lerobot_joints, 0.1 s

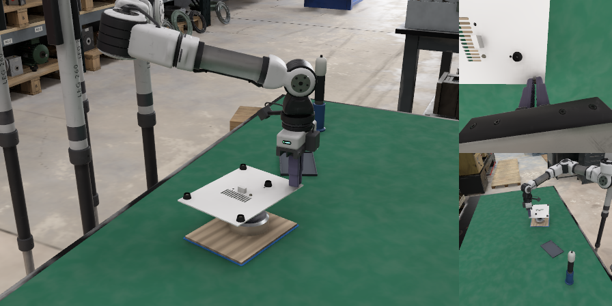R joints 65 94 -103 93 -87 76 -153, 750 -183 115, 1 0 -100, -1 100 0, 6. Torso joints 682. Base. Camera 1153 -1236 670, -43 81 -40, 88 47 -1
{"j1.pos": 65.3, "j2.pos": 94.2, "j3.pos": -103.4, "j4.pos": 93.4, "j5.pos": -86.7, "j6.pos": 76.1, "j7.pos": -153.4, "grip.pos": 5, "t1.pos": 682.2, "forward.pos": 0.0, "left.pos": 0.0, "turn_left.pos": 0.0}

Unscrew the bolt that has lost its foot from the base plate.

{"j1.pos": 65.3, "j2.pos": 94.2, "j3.pos": -103.4, "j4.pos": 93.4, "j5.pos": -86.7, "j6.pos": 76.1, "j7.pos": -153.4, "grip.pos": 18, "t1.pos": 682.2, "forward.pos": 0.0, "left.pos": 0.0, "turn_left.pos": 0.0}
